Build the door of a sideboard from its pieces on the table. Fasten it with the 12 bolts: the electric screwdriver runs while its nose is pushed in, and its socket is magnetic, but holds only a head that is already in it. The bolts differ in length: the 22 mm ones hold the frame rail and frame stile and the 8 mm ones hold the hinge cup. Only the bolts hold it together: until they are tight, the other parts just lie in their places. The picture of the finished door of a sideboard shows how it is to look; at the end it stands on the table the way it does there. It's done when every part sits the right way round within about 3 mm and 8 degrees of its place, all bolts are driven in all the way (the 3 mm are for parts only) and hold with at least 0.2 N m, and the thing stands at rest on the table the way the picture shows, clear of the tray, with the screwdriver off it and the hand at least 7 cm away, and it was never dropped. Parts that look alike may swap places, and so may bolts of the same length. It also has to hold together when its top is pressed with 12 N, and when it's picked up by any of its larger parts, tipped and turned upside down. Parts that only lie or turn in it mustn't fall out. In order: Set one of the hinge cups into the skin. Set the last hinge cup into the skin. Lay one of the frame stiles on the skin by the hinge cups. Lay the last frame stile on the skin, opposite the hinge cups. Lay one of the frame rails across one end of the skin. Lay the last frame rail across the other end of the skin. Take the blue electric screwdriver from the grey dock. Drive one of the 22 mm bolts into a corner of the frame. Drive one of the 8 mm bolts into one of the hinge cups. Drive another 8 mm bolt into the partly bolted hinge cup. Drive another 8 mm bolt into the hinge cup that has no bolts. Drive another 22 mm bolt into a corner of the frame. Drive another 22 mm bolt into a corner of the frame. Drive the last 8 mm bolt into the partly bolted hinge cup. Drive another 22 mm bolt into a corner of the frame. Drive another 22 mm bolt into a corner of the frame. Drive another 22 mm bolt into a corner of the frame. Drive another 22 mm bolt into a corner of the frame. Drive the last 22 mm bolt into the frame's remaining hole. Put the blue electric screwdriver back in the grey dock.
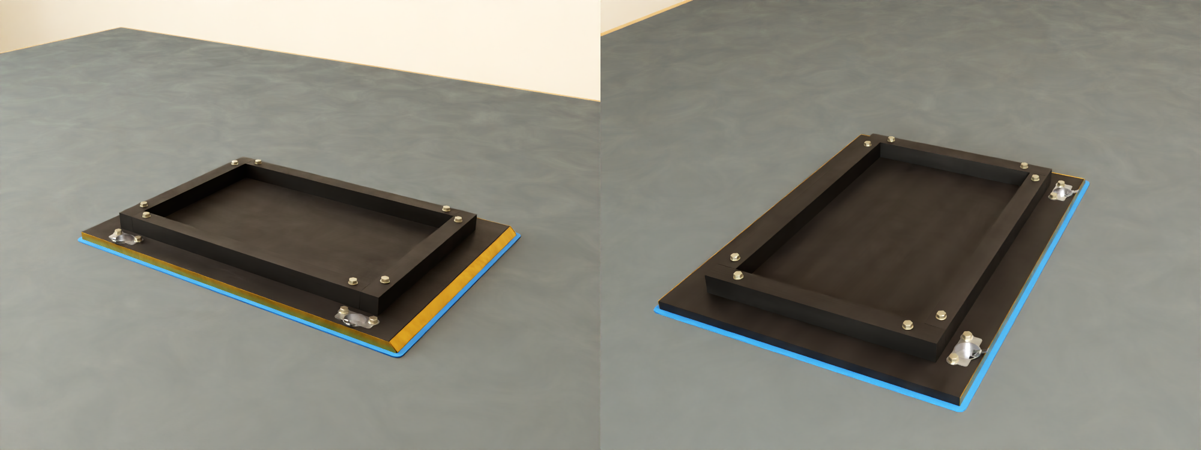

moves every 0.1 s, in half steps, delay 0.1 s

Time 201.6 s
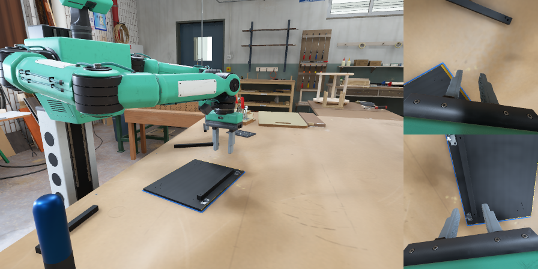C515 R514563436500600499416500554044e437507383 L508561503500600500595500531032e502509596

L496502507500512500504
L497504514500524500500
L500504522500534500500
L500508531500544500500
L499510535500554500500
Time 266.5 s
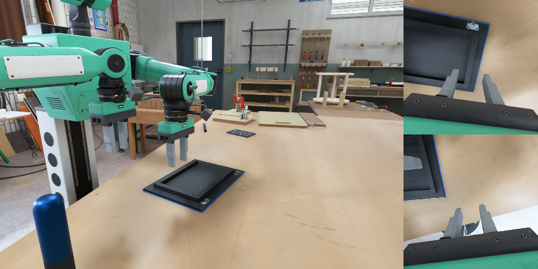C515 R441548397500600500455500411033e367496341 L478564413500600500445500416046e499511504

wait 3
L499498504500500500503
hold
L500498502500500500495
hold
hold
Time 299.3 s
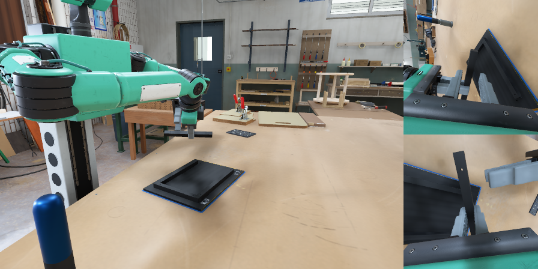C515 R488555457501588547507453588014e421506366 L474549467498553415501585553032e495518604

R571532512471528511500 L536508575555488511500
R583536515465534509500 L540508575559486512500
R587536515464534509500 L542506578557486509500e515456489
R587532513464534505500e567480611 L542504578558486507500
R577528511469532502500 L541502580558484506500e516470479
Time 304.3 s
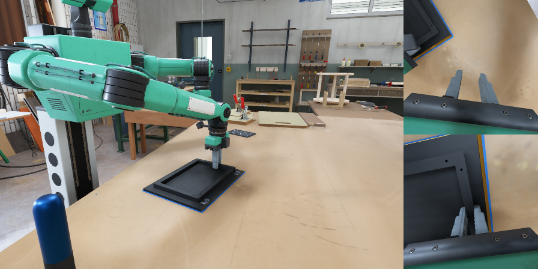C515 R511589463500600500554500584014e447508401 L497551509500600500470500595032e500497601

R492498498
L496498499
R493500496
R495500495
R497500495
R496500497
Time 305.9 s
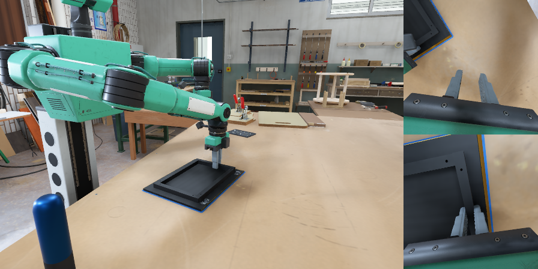C515 R511589463500600500554500584014e447508401 L497552509500600500470500595032e500497601

hold
hold
hold
R498494502e503492505
R498490500
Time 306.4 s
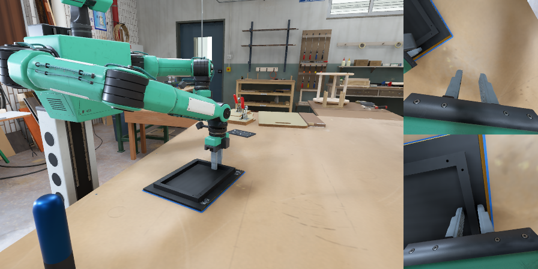C515 R511589463500600500554500584027e447508401 L497552509500600500470500595032e500497601

R498480500
R498468498500500500509
R498446500
R500420502500500498506
R500412502
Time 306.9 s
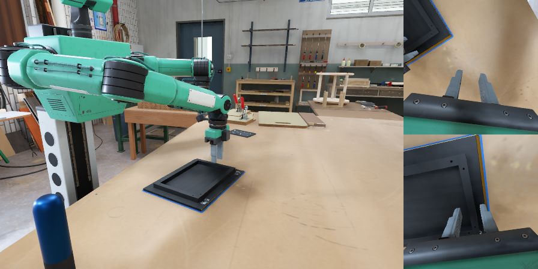C515 R511580463500600500554500584042e447503400 L497551509500600500470500595032e500497601

R498420500
R496440497
R498460498
R496478497
R496490499500500502505
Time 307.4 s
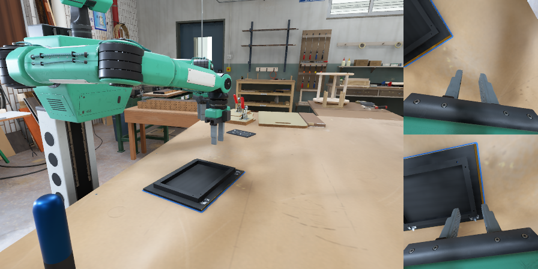C515 R511563463500600500554500584042e446493398 L497551509500600500470500595032e500497601

hold
R498498500500500500497
hold
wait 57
R496498497500498500500 L498498500
R494494491500494500500 L503500507500498500500
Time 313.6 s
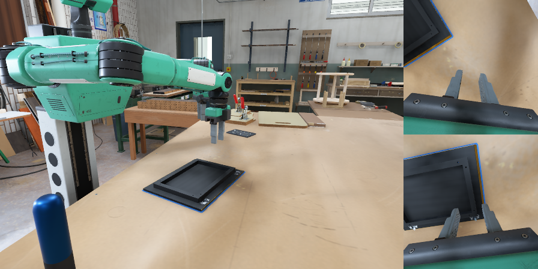C515 R511563463500600500554500584044e447492398 L497551509500600500470500595032e500497601

R488486479500488500500 L511502516500496500505e491496516
R481478462500480498500 L522506533500494498500
R475470444500470498500 L533508547500492498500
R467460430500460500500 L541514561500488500500
R463456421500454502500 L549518573500486500503
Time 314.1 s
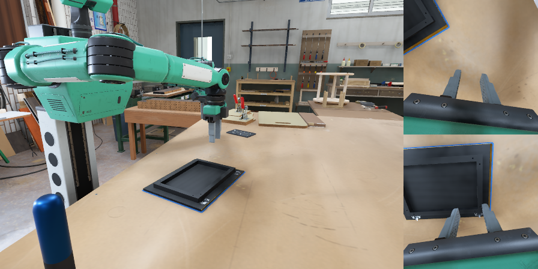C515 R508558455501600500540500592044e442490390 L502553516501600500466500594037e495497608

R460454414500452502500 L551516580500486500500e453498554
R460452413500452500500 L553514580500488500503
R460450413502450500500 L553516580500486498500
R460454413502450502500 L553518580502486498500
R463452411500452502500 L554514578500486500500
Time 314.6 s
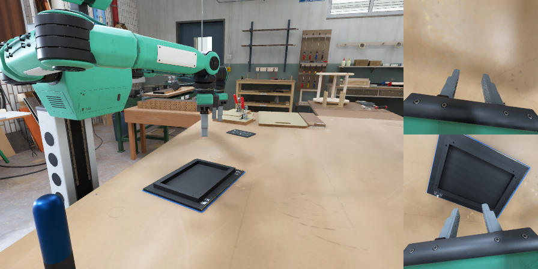C515 R497546432500600500495500600044e427483371 L517559537500600500454500589043e483497623

R461452409500450500500 L553516580500486500505
R461452411500450500500 L553516580500486498500
R463450411500450500500 L554514578500486498503
R464456413500452500500 L554514578502486498500
R463462411498452502500 L557516581502486498503
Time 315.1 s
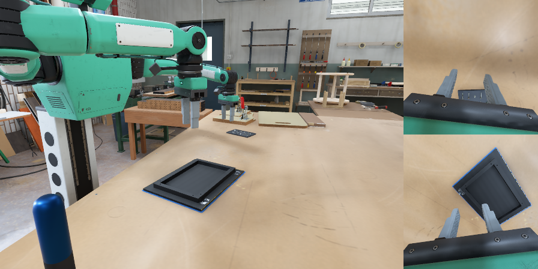C515 R487533408500600501450500587044e408479356 L533563559500600500442500582051e474497631

R459468408498450502500 L557516581500486500500
R457472408500450500505 L554516578500486500503
R458480406500450500500 L553514574500488498500
R458486402500450500509 L551514571500488498500
R458494402500450502500 L542512564502488498500
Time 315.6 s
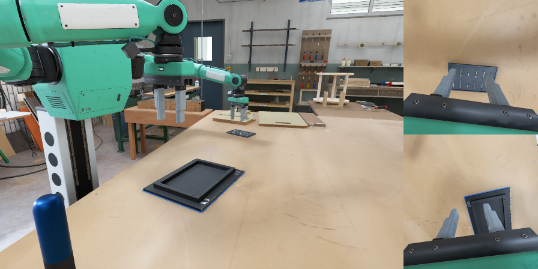C515 R476525383500600500416500554049e390479347 L550568581500600500432500574057e473497632

R460500404500452502504 L533508549502492498500
R458502404500452500500 L524504533500494498500
R456504403500450500504e445508487 L513502519500496498505
R456506403500450500500 L504500509e507498495
R458506402500450500504
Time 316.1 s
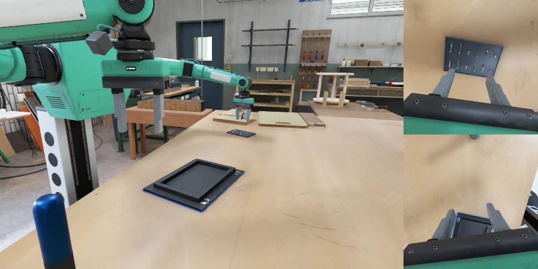C515 R465525356500600500400500510061e373482342 L559571593501600500427500568062e475498630

R458504402498450500500 L498496498500500500500
R458504404498452500504
R458504404500452500500 L498498500
R460504406500452500500 L498498500500500500503
R465504420498458500500
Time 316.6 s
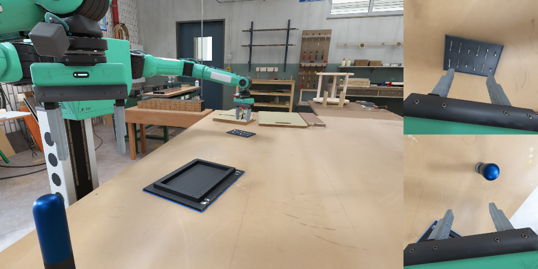C515 R453526330500600500407500463069e361485341 L559571593500600501427500568062e475498630

R474502438498466500503 L498498500500500500494
R482498458498476500500
R488498477500486500500
R494498491
hold
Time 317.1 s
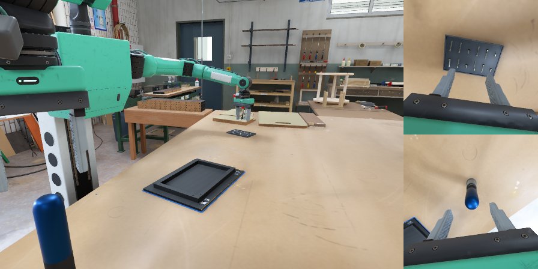C515 R447527314500600500421500439072e358486341 L559571593500600501427500568059e475498630

R498498502
hold
hold
hold
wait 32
R498502500500500500503 L496498501500500500495
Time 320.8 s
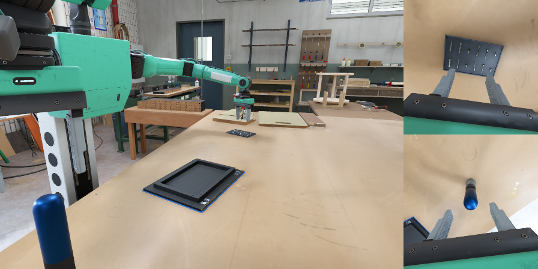C515 R446527314500600500421500438072e358486341 L559571593500600501427500568059e475498630

R498508500 L493500503
R498518502500500500490 L487506504500500500480
R496532501 L477514504
R496548501500500500492 L467520504500500498460
R496562501 L458526506500500498467
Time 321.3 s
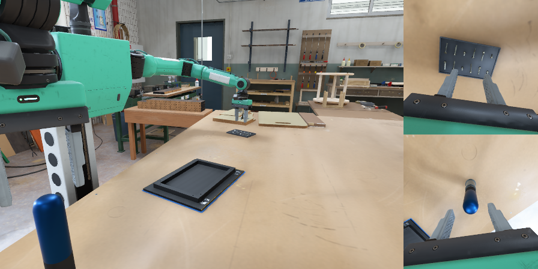C515 R446533314500600500421500438057e357488340 L555574594500600501427500568038e473498631

R498566502 L460530506498502500484
R498556502 L473530505
R498544500 L483528503
R498534500 L491522502
R498522500498500500503 L496512501
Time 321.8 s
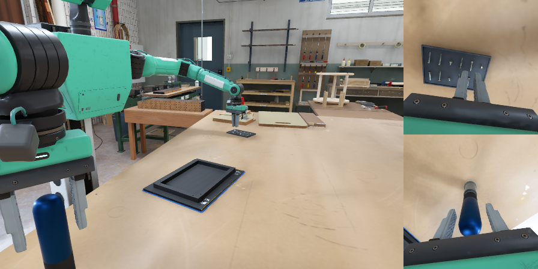C515 R446548314499600500421500438057e356492340 L548582595501600500428501569012e469497635

R498514502
R498506502
R498502500500500498496
R498500500500500498460
R498498500500500500460
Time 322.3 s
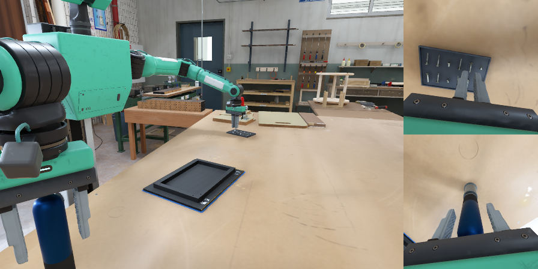C515 R446551314500600500421500438050e356494340 L548583595501600500427501569012e469497635

R498498502500500500461
hold
hold
R498498500
hold
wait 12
